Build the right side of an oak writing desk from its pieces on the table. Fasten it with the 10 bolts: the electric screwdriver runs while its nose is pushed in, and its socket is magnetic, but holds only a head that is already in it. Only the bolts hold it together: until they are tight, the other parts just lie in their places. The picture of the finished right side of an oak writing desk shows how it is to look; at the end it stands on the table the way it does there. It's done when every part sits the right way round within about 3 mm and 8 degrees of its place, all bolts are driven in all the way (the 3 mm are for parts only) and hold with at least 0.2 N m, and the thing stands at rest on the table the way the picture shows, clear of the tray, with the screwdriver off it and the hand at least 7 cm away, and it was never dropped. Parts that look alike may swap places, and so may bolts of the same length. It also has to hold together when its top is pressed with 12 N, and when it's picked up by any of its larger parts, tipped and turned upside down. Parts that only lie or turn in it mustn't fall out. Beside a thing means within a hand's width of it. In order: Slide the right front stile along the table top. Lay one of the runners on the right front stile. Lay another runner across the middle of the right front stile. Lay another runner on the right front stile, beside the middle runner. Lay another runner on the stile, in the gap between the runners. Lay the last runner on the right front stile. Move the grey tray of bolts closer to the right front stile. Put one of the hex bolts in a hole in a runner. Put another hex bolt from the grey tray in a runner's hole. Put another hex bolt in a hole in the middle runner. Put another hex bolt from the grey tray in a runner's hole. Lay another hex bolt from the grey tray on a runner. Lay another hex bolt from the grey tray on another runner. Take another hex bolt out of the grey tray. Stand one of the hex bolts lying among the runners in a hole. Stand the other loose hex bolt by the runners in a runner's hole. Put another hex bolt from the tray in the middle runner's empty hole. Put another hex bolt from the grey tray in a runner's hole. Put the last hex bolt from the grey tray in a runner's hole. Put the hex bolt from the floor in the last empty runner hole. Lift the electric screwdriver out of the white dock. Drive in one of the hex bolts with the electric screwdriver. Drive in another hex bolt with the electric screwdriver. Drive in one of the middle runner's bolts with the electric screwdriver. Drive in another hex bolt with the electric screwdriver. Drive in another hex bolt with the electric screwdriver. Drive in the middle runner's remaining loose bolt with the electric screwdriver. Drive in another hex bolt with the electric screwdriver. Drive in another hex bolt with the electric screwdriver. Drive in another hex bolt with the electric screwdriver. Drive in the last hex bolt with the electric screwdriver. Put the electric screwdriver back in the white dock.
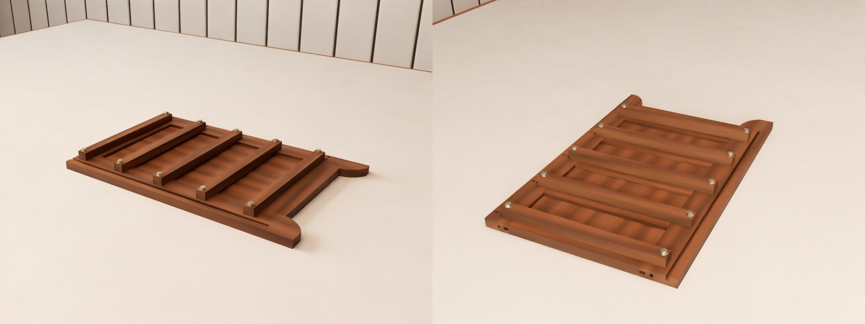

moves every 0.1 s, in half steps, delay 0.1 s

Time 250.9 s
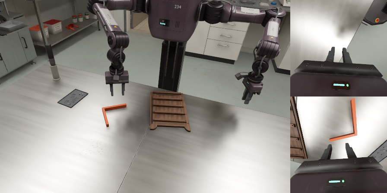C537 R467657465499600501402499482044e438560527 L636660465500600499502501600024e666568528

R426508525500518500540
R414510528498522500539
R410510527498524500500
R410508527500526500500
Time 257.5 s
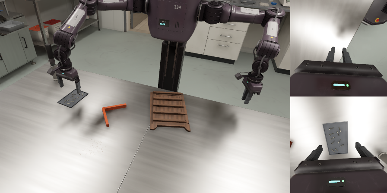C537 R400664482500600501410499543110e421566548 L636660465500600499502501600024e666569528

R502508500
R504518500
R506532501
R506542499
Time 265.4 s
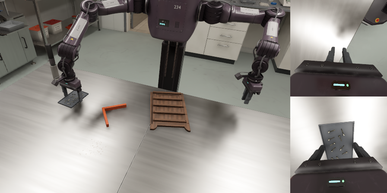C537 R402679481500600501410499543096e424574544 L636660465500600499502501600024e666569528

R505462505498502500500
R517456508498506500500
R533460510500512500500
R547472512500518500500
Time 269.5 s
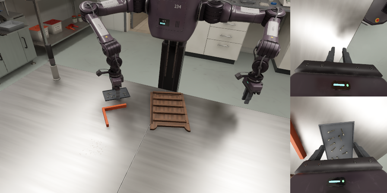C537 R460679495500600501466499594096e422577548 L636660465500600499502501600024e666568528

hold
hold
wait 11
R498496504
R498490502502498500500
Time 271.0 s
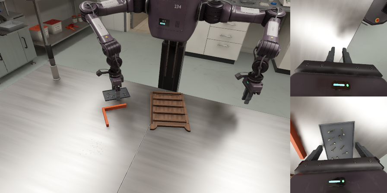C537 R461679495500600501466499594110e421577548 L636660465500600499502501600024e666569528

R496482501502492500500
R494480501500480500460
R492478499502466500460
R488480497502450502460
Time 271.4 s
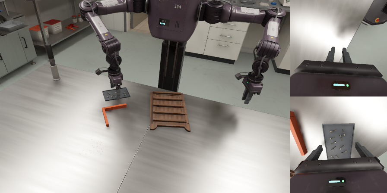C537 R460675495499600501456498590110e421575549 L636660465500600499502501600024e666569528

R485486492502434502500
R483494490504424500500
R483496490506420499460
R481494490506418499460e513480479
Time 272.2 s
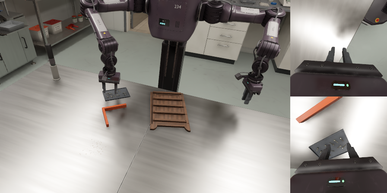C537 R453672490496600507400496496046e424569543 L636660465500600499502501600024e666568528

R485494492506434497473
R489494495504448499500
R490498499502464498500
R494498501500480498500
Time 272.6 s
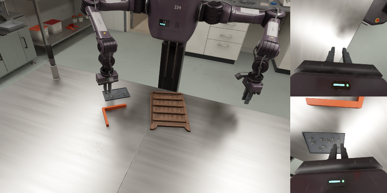C537 R450671488494599509413499451011e426565540 L636660465500600499502501600024e666569529

R498498502500492500500
hold
hold
hold
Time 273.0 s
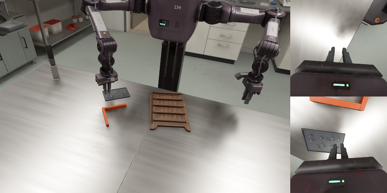C537 R449671488494599509416500446011e427564540 L636660465500600499502501600024e666569529

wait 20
R498500502
R500506498
R505514495
R509522489
R510526487500502500500
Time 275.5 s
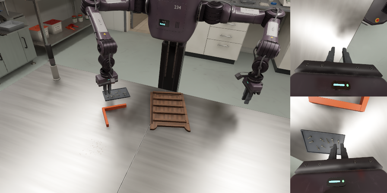C537 R450672487494599509416500446011e427565539 L636660465500600499502501600024e666569529

R507522491
R502516496
R500512500
R500508502
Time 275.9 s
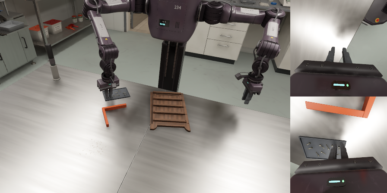C537 R451677484494599509415500447011e430568535 L636660465500600499502501600024e666569529

hold
hold
R498502502500500500489
hold
hold
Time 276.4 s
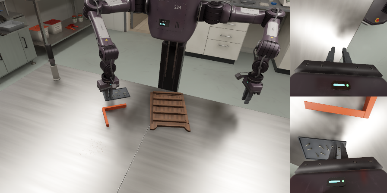C537 R451678484494599509415500447011e430569535 L636660465500600499502501600024e666569528

hold
hold
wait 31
R498500502
R498494502
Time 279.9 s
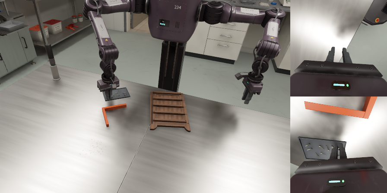C537 R451678484494599509415500447006e430569535 L636660465500600499502501600024e666569528

R502486500498500498500
R510478497497498496500
R525472493491498493500
R544472485485498488500
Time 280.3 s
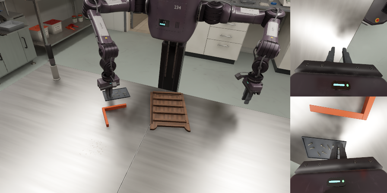C537 R453675483496600507416500446006e429568536 L636660465500600499502501600024e666569529

R565476478480496481500e488494515
R584480470475494475500
R595484467469494472500
R599488468467494472500
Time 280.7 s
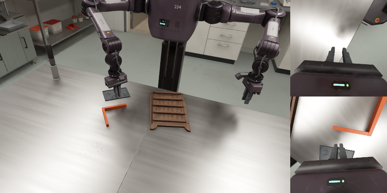C537 R469670477511599491418504443006e427567540 L636660465500600499502501600024e666569528

R601486468467494472500
R601488468467494472500
R601488468467496472500e500530502
R601486466465496471500
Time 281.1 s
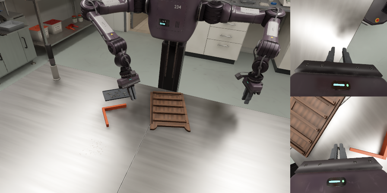C537 R491668470531590469421506439006e424573543 L636660465500600499502501600024e666569528

R601484466465494473500
R601484466465494473500
R599484468465496473500
R599484468463496473500
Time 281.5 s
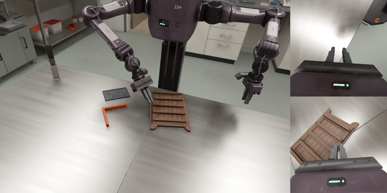C537 R514665462549571450425505434006e426581541 L636660465500600499502501600024e666569528

R595484467465498475500e537554476
R586486470466498478500
R571492477472498480500
R554500485478498485500
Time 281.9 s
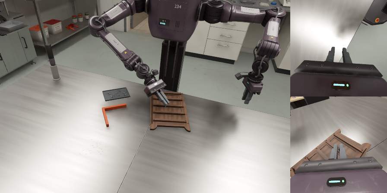C537 R534662455561547437427502431006e434593537 L636660465500600499502501600024e666568528

R535502490485500490500
R518506498493500495500
hold
R502502502
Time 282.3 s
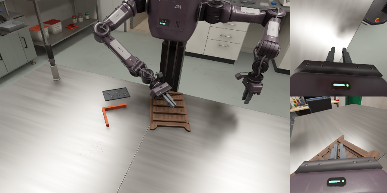C537 R541663453564537433428500431006e440600535 L636660465500600499502501600024e666568528

hold
hold
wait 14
R502500498
R509502491
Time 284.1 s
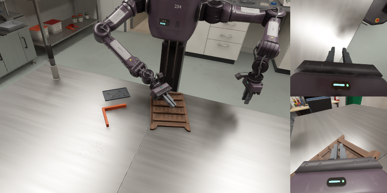C537 R541663452564537433428500431006e440600535 L636660465500600499502501600024e666568528

R521504480
R530506469
R537506464
R537506462498500500500
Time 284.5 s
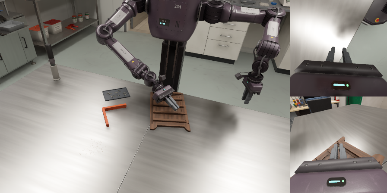C537 R546664448564537433428500431006e445602531 L636660465500600499502501600024e666568528

R537506464
R534506468
R527506479
R516506488
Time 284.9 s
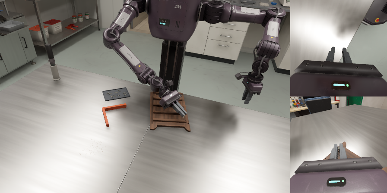C537 R554666439565537433428500431006e455605526 L636660465500600499502501600024e666568528

R504506497
R500506502
R498508504
R500506502
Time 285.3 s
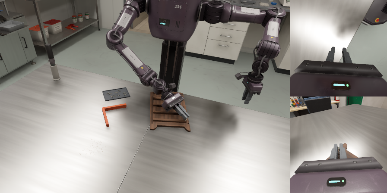C537 R556668437564537433428500431006e458606525 L636660465500600499502501600024e666568528

R500504502
R498502502
hold
hold
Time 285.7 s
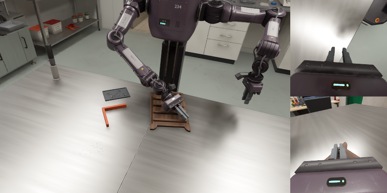C537 R556669437564537433428500431006e459607525 L636660465500600499502501600024e666568528

R500498504
hold
hold
hold
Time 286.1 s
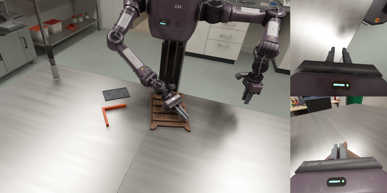C537 R556669438564537433428500431006e459607525 L636660465500600499502501600024e666568528

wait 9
R498498502500500500514
R498498502500500500510
hold
R500498502
hold
hold
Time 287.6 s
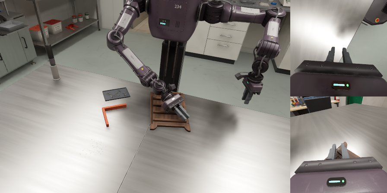C537 R556669437564537433428500431016e459607525 L636660465500600499502501600024e666568528

hold
hold
hold
hold
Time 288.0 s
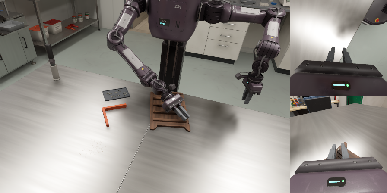C537 R556670437564537433428500431016e459607525 L636660465500600499502501600024e666568528

hold
hold
hold
hold
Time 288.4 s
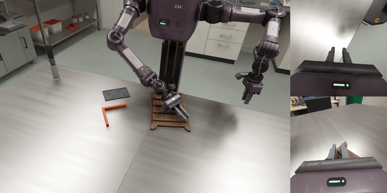C537 R556670438564537433428500431016e459607525 L636660465500600499502501600024e666568528

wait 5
R498494504
R493488507
R489478511
R486470514500500500495
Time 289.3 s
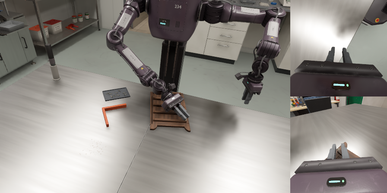C537 R556668438564537433428500431016e458606526 L636660465500600499502501600024e666568528

R477468519503500504500
R465470526507498511500
R450480532510498517505e453450504
R437492540515496522500
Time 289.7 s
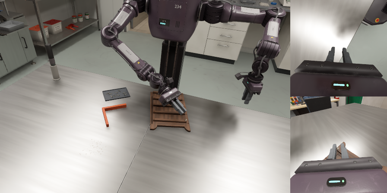C537 R551662442563541434428498430011e450601527 L636660465500600499502501600024e666568528

R422504547519496529500
R411512551520496533500
R409514549522494533500
R409514547524494533500
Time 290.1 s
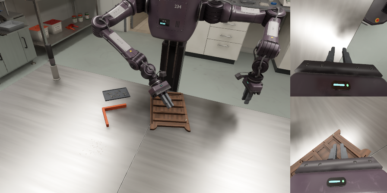C537 R534662451554561442431493428011e438588530 L636660465500600499502501600024e666568528

R409514549524494533500
R409514553524492533500e483446508
R404514557526492533500 Le499502496
R402514556526492531500
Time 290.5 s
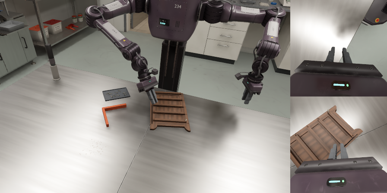C537 R514665462539581457437489423011e432577534 L636660465500600499502501600024e666568528

R404516559526492531500
R406510557526492531500e500460498
R408510557526492531500
R407508555526492531500
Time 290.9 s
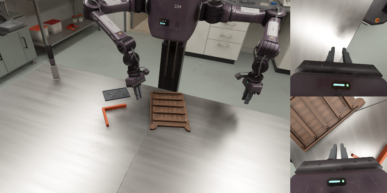C537 R493668474520595475444490418011e429569536 L636660465500600499502501600024e666568528

R404510557529492530500
R407510555529492528500
R419508548525492525500
R435506540520494521500
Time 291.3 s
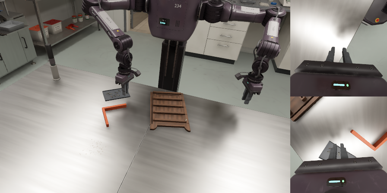C537 R473670486499600495450496413011e429563536 L636660465500600499502501600024e666568528

R454502529514496514500
R471500519509498509500
R487500510503498504500
hold
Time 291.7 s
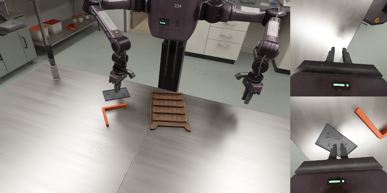C537 R463670492488599506454500411011e430562535 L636660465500600499502501600024e666568528

hold
R500500502
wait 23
R502504500
R508510499500502500500
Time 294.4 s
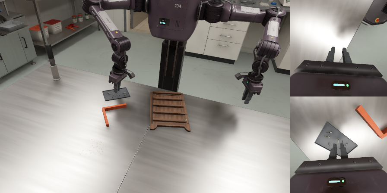C537 R462670492487599507454500411011e430562535 L636660465500600499502501600024e666568528

R515518496
R517524492500502502500
R513524494
R506520499
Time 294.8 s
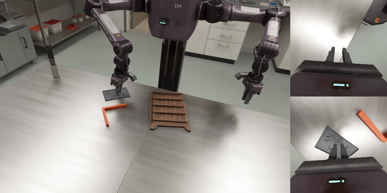C537 R465674491487599507453500412011e433565532 L636660465500600499502501600024e666568528

R500514502
R498508502
R500504502
hold
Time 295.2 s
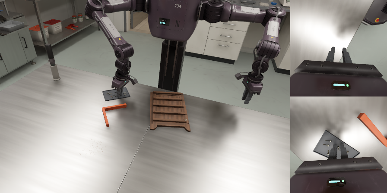C537 R466678490487599507453500412011e434567530 L636660465500600499502501600024e666568528

R500502502500500500489
hold
hold
hold
hold
